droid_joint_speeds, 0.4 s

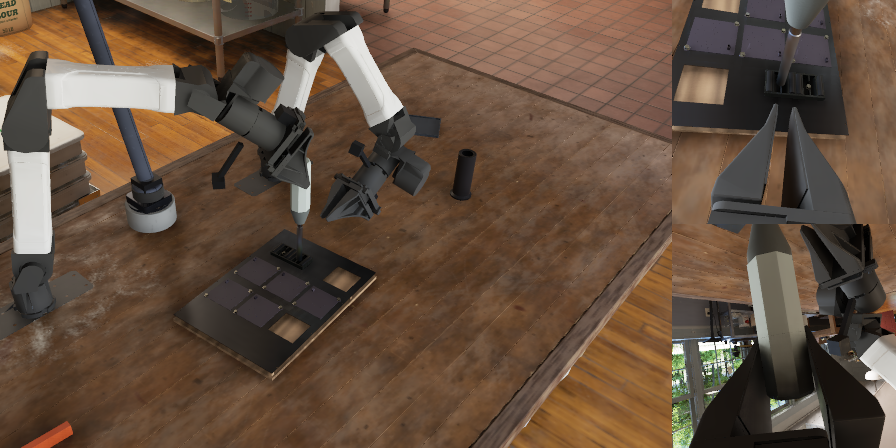R joints 56 10 88 30 90 0, 331 99 207, 44 65 -61, -83 56 0, 34. L joints -9 16 125 55 31 71, 330 175 87, 0 -87 -50, -100 0 0, 12. Camera 1034 -653 883, -51 62 -60, 75 66 4

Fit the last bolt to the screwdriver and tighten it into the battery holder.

[0.00, -0.01, 0.04, -0.03, 0.00, 0.00, 0.68, 0.00, 0.00, 0.00, 0.00, 0.00, 0.00, 0.84]
